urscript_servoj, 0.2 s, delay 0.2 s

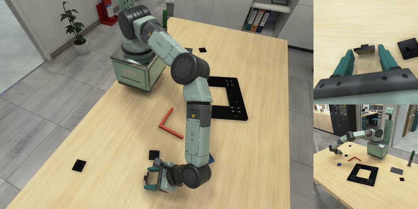R joints 28 87 -38 56 4 67 -58, 288 -506 30, -67 -18 -72, -26 97 0, 59. Camera 394 -654 743, -26 55 -79, 91 42 -1
servoj([0.4938, 1.5116, -0.6712, 0.9742, 0.0669, 1.1727, -1.0166])
rq_move(95)

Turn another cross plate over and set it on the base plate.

servoj([0.5317, 1.3954, -0.6027, 1.1284, 0.1179, 1.0083, -1.0983])
